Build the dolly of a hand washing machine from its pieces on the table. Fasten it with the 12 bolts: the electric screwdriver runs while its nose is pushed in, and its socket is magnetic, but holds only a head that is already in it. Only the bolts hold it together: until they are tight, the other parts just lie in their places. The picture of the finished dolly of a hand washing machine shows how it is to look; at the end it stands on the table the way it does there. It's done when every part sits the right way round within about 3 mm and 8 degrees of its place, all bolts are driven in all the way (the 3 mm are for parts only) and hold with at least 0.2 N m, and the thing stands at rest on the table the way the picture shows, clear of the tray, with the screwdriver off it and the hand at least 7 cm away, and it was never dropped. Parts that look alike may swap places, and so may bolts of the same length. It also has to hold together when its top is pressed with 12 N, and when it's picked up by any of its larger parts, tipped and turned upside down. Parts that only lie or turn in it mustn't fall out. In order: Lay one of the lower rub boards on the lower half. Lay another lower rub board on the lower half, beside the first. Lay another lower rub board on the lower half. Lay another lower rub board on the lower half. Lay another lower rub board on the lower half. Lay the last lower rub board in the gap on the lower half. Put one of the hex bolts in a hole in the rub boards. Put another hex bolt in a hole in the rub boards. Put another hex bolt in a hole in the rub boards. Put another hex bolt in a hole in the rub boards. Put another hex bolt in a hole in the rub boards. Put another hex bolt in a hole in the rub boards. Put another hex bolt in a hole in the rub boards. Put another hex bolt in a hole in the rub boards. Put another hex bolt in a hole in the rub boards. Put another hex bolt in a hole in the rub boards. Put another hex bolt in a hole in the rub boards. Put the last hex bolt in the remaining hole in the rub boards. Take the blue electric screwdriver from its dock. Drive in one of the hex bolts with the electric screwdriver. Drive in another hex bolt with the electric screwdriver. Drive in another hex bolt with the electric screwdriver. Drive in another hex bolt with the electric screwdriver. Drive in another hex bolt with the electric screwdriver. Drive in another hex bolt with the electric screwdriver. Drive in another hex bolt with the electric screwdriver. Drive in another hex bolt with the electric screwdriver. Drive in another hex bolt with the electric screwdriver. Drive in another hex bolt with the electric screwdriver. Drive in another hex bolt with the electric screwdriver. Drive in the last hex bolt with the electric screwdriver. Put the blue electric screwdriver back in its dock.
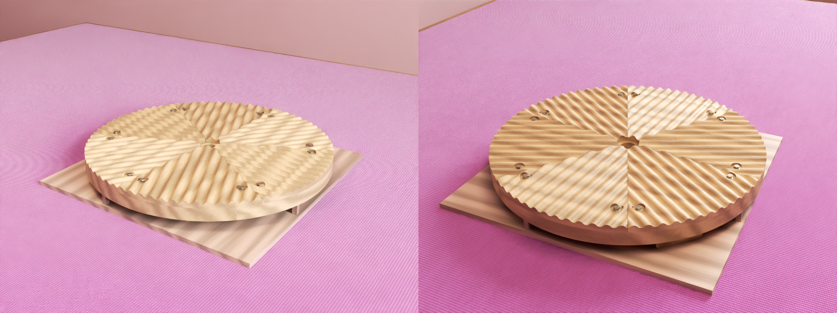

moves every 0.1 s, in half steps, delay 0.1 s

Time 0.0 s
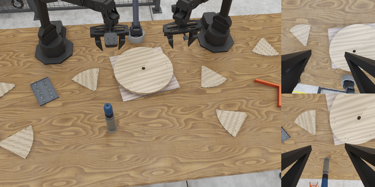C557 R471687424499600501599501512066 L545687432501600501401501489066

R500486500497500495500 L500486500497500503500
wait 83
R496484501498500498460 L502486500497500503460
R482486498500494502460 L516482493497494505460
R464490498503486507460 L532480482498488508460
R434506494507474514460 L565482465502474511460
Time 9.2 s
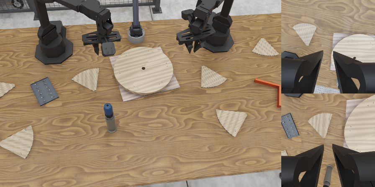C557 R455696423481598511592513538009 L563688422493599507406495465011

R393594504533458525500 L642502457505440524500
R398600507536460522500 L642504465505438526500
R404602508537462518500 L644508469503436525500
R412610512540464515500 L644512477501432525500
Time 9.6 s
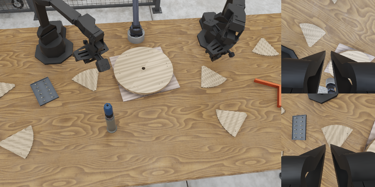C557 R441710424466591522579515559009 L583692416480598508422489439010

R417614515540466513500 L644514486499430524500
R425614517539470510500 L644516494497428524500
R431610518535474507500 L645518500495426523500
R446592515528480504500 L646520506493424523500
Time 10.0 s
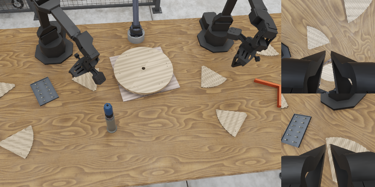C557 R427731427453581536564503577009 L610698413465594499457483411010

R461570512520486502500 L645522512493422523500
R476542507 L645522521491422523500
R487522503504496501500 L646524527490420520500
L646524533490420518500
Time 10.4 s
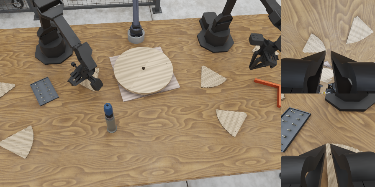C557 R422740429450577540559496581009 L631703415458589484495480402010

L643526539490418518500
L641528550488418516500
L639528560489418514500
L636532572491418514500
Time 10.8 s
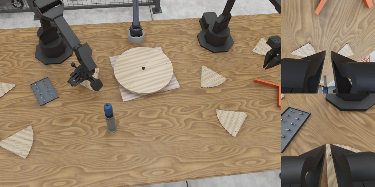C557 R421740429450577540559496581009 L655710421461584463540479411010

L632538579493418515500
L625540588491418514500
L619540595491418512500
L611540603492418510500
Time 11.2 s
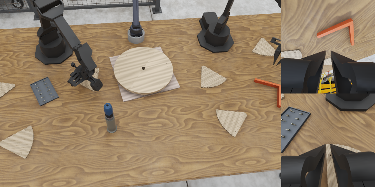C557 R421740429450577540559496581009 L678719437477579444580483443010

L605538610492420510500
L597540621494420511500
L591542630494420509500
L580550635494420509500
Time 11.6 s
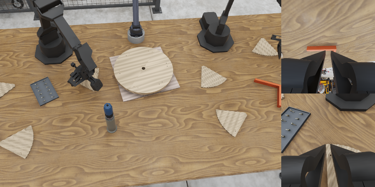C557 R421740429450577540559496581009 L695726455499577436598487483010

L569554637494422509500
L555558636494426509500
L542560631496430509500
L528552608496442507500
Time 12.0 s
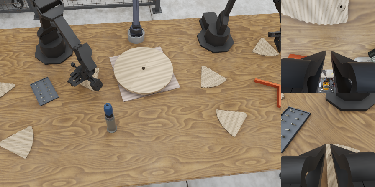C557 R421741429450577540559496581009 L704734475519576438598492520010

L517540581499458506500
L510522547499474504500
L505510524
hold
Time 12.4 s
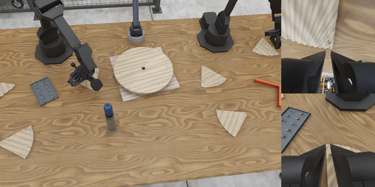C557 R421741429450577540559496581009 L706741488529576443591496541010

hold
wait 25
L503500503
L505506505498498498500
L509510506498496498500
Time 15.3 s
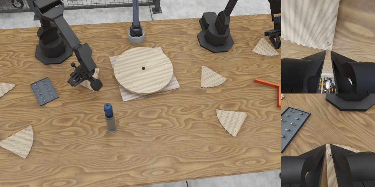C557 R421741429450577540559496581009 L706742488530576443591496542010

L512516509
L512518509498494498500
L510516508
L507512508
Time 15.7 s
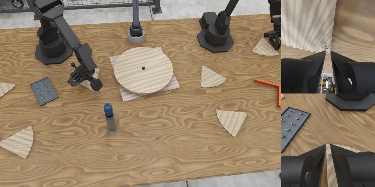C557 R421741429450577540559496581009 L708745489531576443590496543010

L501512504500496500500
L497510503
L498510502
L498506502500500500500
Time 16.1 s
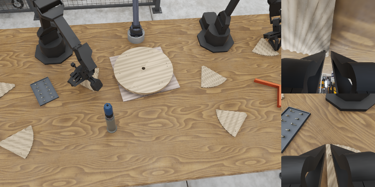C557 R421741429450577540559496581009 L708746489532576443589496545010

L498506502
hold
L498504502500500502497
hold
hold
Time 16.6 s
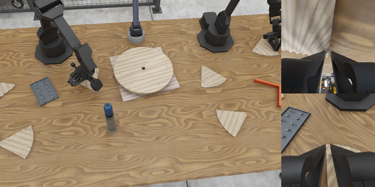C557 R421741429450577540559496581009 L708747489532576443589496545009

L500504502502500500500
L500504502502500500495
hold
hold
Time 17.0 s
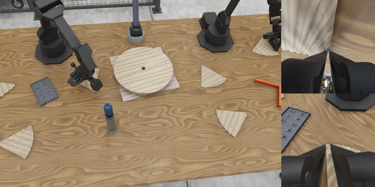C557 R421741429450577540559496581009 L708747489531576443590496544003

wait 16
L500502502
L504490501501500496500
L508478500499500494500
L511466496499502494500
L511454488500506492500
L508442473498514491500
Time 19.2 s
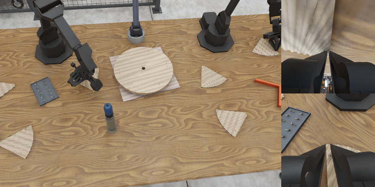C557 R421741429450576540559496581009 L707746489531575442590497544003

L506436454498524489500
L494438431498540489500
L484444411500552492500
L469454393499564494500
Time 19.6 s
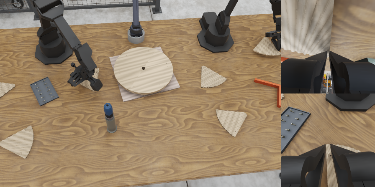C557 R421741429450576540559496581009 L705739480522574437596495528003

L458462381501570496500
L448468377501576496500
L440474377501578496500
L433476384499578494500
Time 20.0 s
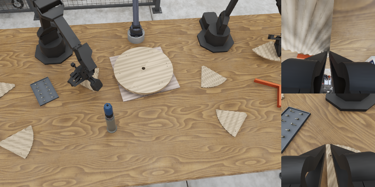C557 R421741429450576540559496581009 L698735463500574433600495494003

L426474388499578494500
L418476395499580496500
L411476397499580496500
L408478405499582496500
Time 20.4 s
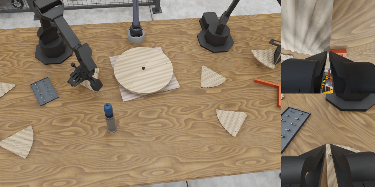C557 R421741429450576540559496581009 L685733446472575440587493452003

L407478411499582496500
L401480420499584496500
L397480427499584496500
L389482436497584495500
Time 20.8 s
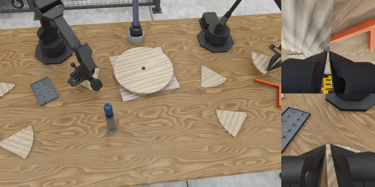C557 R421741429450576540559496581009 L666731431447575461552492415003

L386482441497584495500
L382484450497586495500
L380484458497586495500
L378484466497586495500
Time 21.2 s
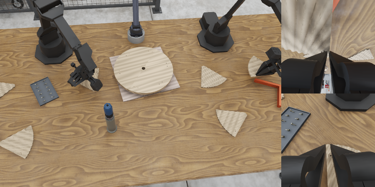C557 R421741429450576540559496581009 L649730424437576485513491401003

L381484473497586495500
L380486479497586495500
L381488485497588495500
L381488491497586495500
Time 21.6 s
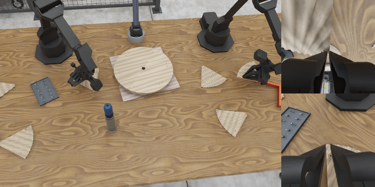C557 R421741429450576540559496581009 L629729420438577515466491406003

L382488495497586497500
L385488502497586497500
L388490507497586497500
L391490512497586495500
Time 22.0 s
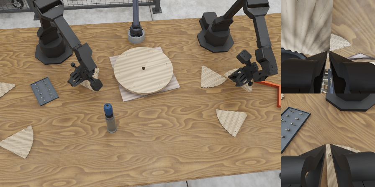C557 R421741429450576540559496581009 L608729421456578544422491438003

L395492514497586497500
L396492519495586497500
L397492521495586497500
L397494523495586497500
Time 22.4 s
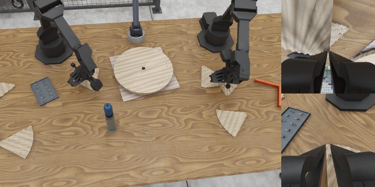C557 R421741429450576540559496581009 L593729424478579558403491475003

L396494527495588497500
L395496531495588497500
L394496537494586499500
L395496541494586499500
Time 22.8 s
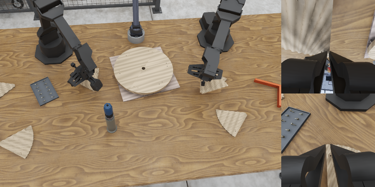C557 R421741429450576540559496581009 L574730431512580559405493530003

L398496546494586499500
L401498551494586499500
L402500555494584499500
L402504557494582501500
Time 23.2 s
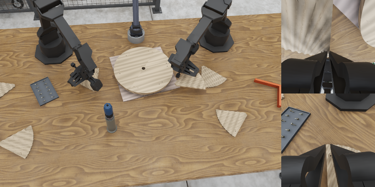C557 R421741429450576540559496581009 L558731439538580546430494571003

L404508557491580502500
L413512553493572503500
L427512546493562503500
L444508533493546503500
